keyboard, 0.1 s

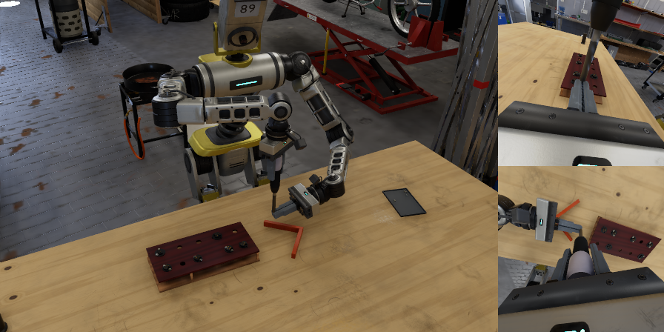R 78 756 1120, -2 100 0, -58 -1 -82, 34. L 87 909 1124, -89 20 -41, -42 0 91, 2. Base. Camera 1794, 0 55 84, 100 0 0

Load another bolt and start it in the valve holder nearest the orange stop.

R> x10 L> f2 z15
